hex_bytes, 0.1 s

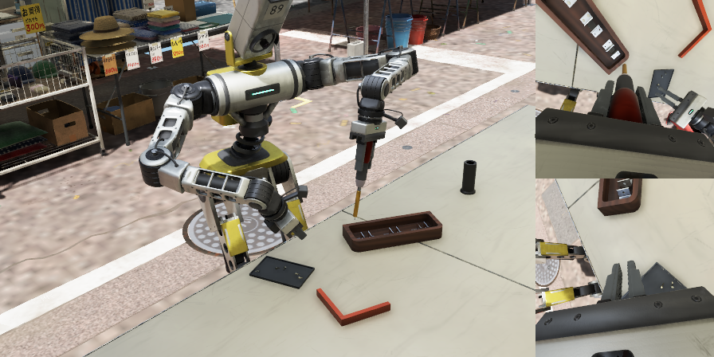R 33 832 1383, 46 79 41, 45 20 -87, 11. L 215 690 1478, -16 97 -17, -61 -24 -75, 34. Base. Camera 930, -3 43 90, 100 6 0

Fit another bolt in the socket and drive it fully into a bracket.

7188177EC7696FD95BE6D88377683F88780A803C6A800800800
